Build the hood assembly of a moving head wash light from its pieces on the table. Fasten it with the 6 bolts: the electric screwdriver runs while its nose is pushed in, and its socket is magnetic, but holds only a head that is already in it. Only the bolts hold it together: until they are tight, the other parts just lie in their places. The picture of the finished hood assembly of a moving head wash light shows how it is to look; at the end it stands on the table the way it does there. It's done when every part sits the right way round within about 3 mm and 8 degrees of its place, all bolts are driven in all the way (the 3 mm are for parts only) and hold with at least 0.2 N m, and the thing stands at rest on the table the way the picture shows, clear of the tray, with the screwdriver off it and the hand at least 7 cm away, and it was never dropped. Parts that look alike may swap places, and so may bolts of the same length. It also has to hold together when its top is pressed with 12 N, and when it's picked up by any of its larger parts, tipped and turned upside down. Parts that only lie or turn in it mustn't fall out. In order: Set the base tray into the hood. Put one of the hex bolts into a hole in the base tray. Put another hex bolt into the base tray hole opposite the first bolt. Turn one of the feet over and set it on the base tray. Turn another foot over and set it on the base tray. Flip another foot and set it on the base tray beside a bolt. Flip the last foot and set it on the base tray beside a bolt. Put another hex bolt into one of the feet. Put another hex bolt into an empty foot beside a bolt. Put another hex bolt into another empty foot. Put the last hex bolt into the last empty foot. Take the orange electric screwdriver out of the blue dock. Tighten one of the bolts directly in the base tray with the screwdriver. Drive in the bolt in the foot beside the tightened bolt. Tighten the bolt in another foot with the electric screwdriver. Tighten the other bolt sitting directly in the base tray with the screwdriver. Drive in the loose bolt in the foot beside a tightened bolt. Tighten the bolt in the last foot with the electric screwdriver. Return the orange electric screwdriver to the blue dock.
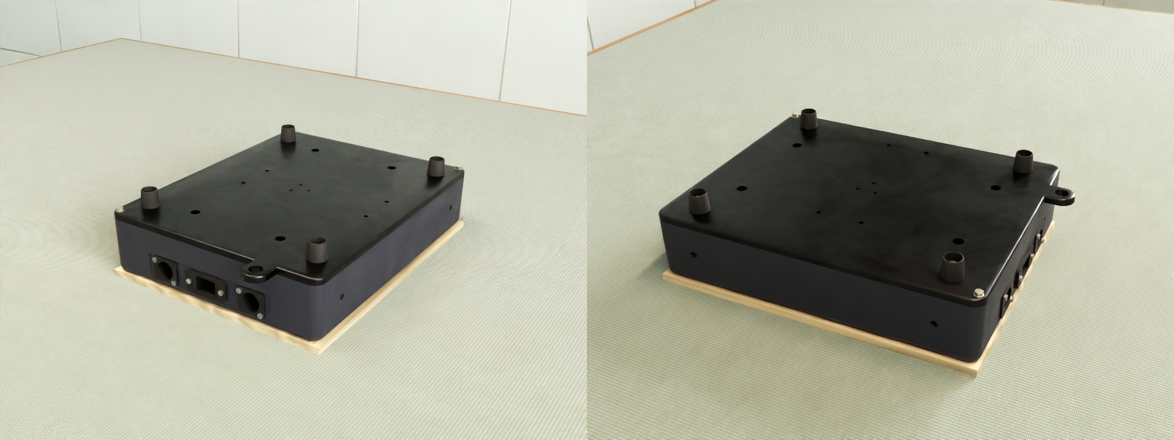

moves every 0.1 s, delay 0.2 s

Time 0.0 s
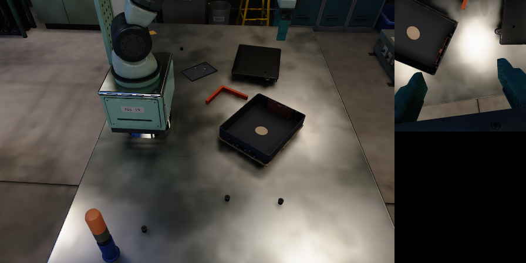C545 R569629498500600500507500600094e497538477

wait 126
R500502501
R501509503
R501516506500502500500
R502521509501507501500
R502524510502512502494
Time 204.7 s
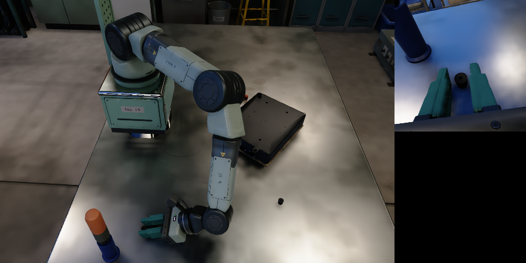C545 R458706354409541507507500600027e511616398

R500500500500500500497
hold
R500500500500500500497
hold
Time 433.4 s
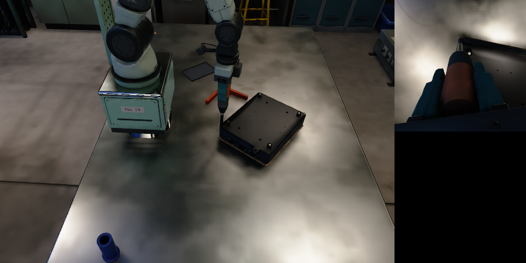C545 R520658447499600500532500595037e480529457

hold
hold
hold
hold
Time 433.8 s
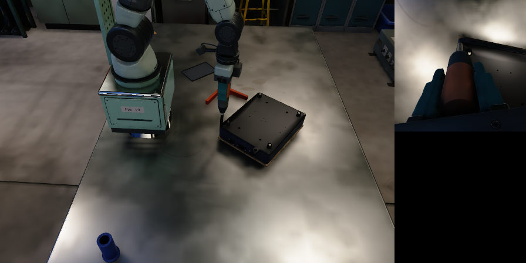C545 R520658447499600500532500595037e480529457

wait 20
R499501500
R499496500500501500500
R499489499
R502482500
R505475502
R509474503499500499500
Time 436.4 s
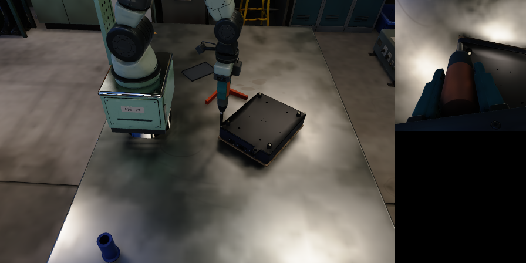C545 R519656447499600500533500594037e478528458

R512478504
R512482505
R510487504
R507491502
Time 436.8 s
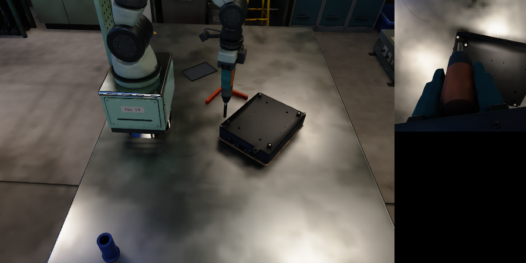C545 R523646449500600499533501594037e471525460

hold
hold
hold
hold
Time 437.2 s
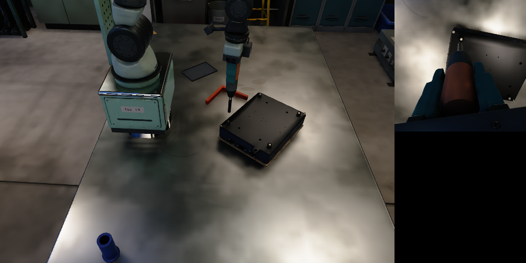C545 R526642450500600499533501594037e470525460

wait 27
R500501501
R500504502
R499507501
R500508500
R500510500
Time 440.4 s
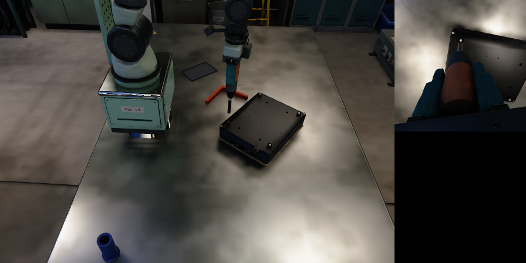C545 R525645450500600499533501594037e471526460

R500511500
R500511500
R500509500
R500507500
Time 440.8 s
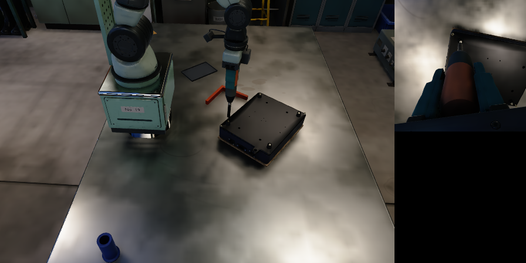C545 R526650450500600499533501594037e476527459

R500506500
R500503500
R500500500
hold
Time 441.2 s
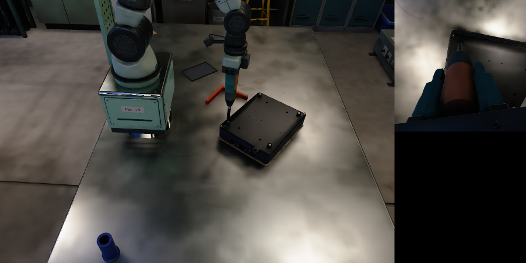C545 R525653450500600500533501594037e478528459

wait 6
R500499499
hold
hold
R500500500
hold
R500499500
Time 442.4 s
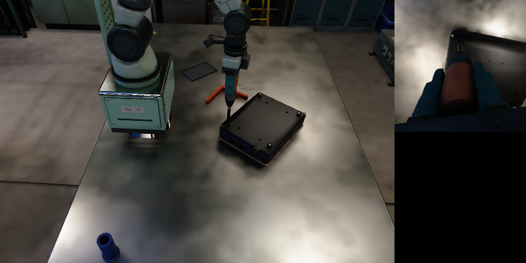C545 R525653450500600499533501594037e479528459

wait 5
R501499500501500501500
R501499499
R501499499501500500500
hold
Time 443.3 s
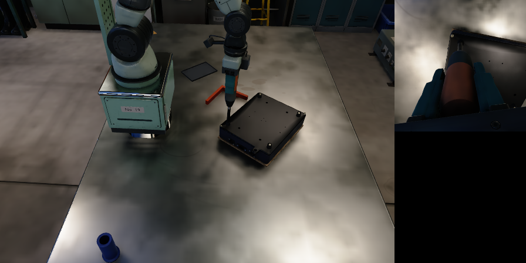C545 R526653450499600500533500594037e479528459

hold
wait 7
R500500500
R500501500
R500501500
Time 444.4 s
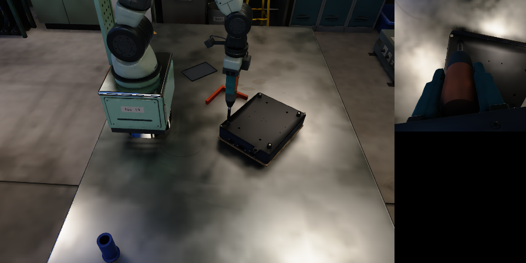C545 R526653450499600501533499594037e480528458

R500501500
hold
R499501500
hold
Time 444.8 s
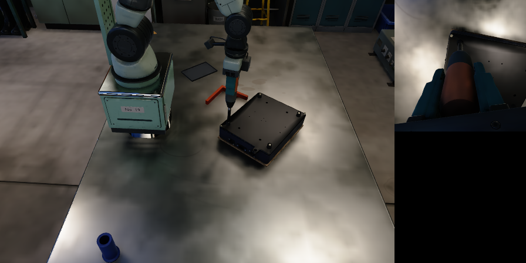C545 R526654450500600501533499594037e480529458

R499501499
R499502499
hold
R499502499
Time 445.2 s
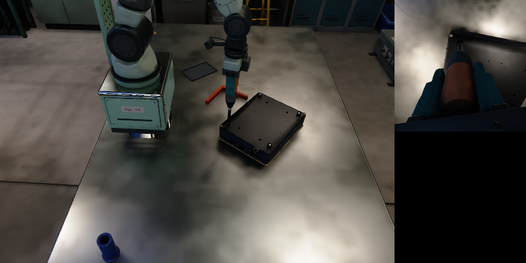C545 R526654450500600502533498594037e480529458

R499503499
hold
hold
R499502500
hold
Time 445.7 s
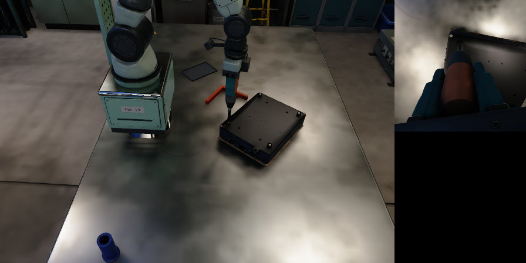C545 R526655449500600502533498594037e480529458

hold
R499500499
hold
hold
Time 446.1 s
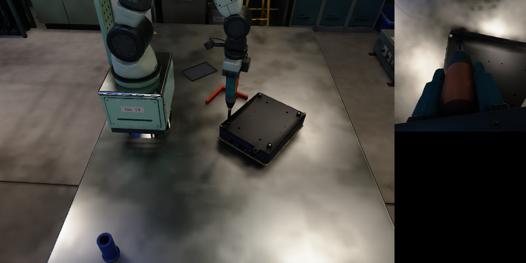C545 R526655450500600502533498594037e480529458

hold
hold
hold
hold
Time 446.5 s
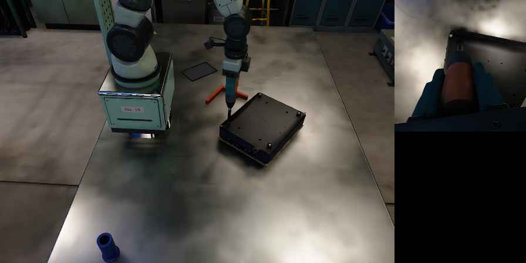C545 R526654449500600502533498594037e480529458

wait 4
R500502500500500500500
R500503500
hold
hold
hold
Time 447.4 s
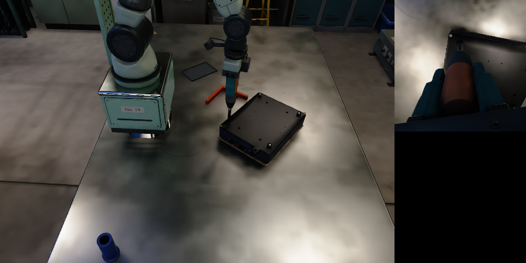C545 R526655450500600502533498594037e480529458

hold
hold
R500500500
R500499500
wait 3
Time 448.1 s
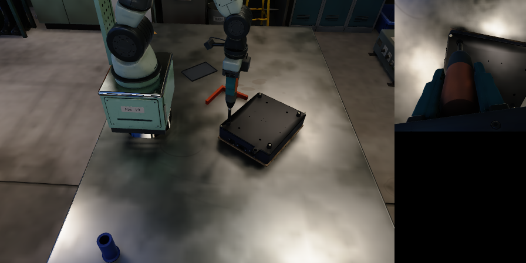C545 R526654450500600502533498594037e480529458

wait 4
R500500500
R500499500
R500497500
R500493500
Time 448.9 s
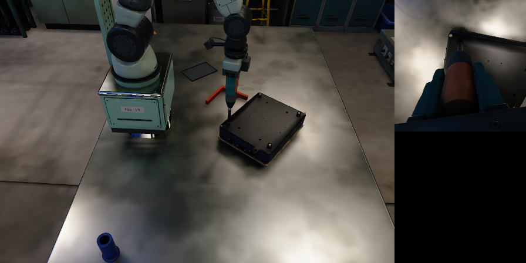C545 R526654450500600502533498594037e480529458

R500489500
R501486500
R501484500
R500484500
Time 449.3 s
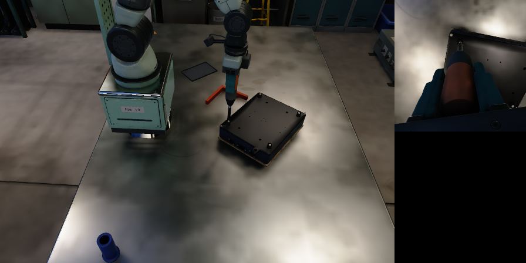C545 R526651450500600502533498594037e478528458

R500485500
R500487500
R500490500
R500494500
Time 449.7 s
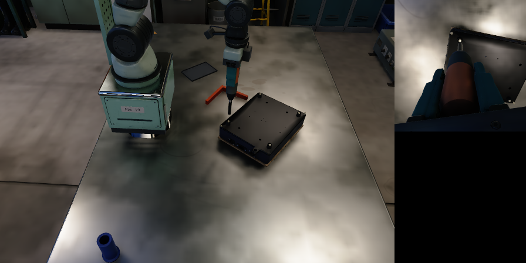C545 R526645450500600502533498594037e472526459

hold
hold
hold
hold
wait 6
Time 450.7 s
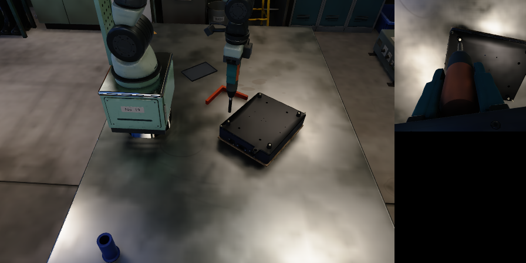C545 R526643450500600502533498594037e470525460

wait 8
R501502502499500501500
R502505503498500501500
R501508502
R500509500
R500510500
R500510500
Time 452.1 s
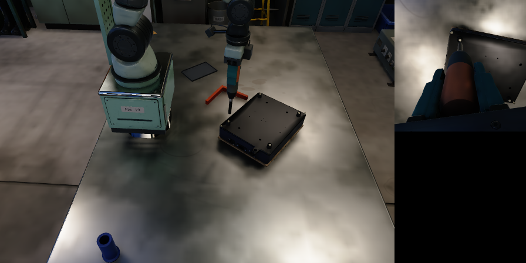C545 R526646450499600500533500594037e474526460

R500510500
R500508500
R499506500
R500505500
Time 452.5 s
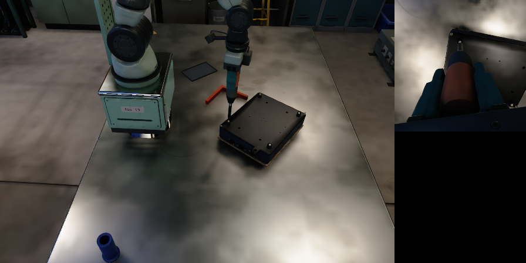C545 R526651450499600500533500594037e478528459

hold
hold
hold
hold
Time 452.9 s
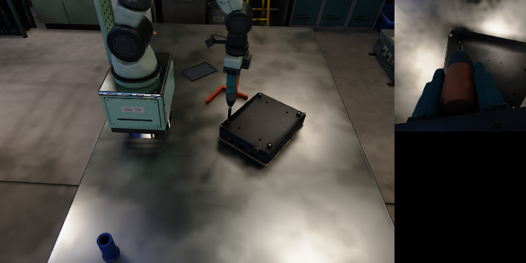C545 R526653450499600500533500594037e479528459

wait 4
R500501500
R500502500
R500502500
R500501500
R499501500
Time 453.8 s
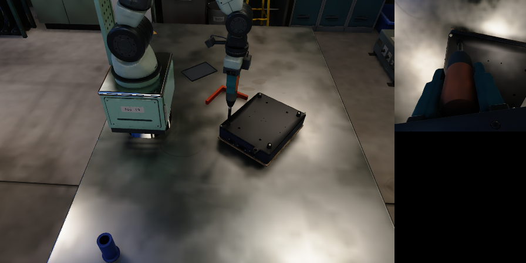C545 R526654450499600500533500594037e480528459

R498501499
R498501498
R499501498
R499502499
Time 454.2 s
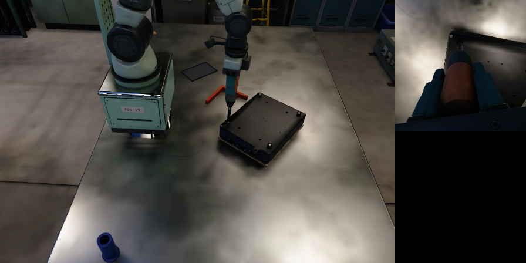C545 R526654450499600500533500594037e480529459

hold
R499502499
R500503499
hold
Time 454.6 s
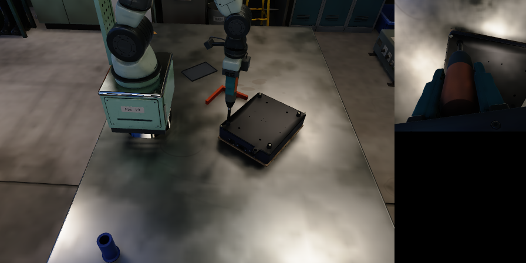C545 R526654450500600501533499594037e480529458

hold
R499502499
hold
R500500500
